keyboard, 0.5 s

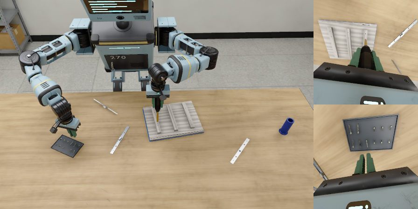R -444 1055 769, 3 100 -1, -96 3 27, 7. L 9 901 842, 0 100 0, -100 0 -4, 29. Base. Camera 1871, 0 73 68, 100 0 0

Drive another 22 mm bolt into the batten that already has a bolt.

R> a8 f8 s4 e4 j1 L> x29
